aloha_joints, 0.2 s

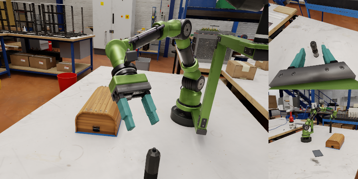R joints -51 31 3 75 30 80 62, 194 522 265, -48 61 -63, 78 63 1, 56. Camera 163 890 493, 14 -92 -37, -98 -18 7
[-0.887, 0.549, 0.045, 1.316, 0.520, 1.399, 1.080, 0.60]

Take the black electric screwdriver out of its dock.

[-0.897, 0.554, 0.050, 1.341, 0.562, 1.356, 1.091, 0.60]
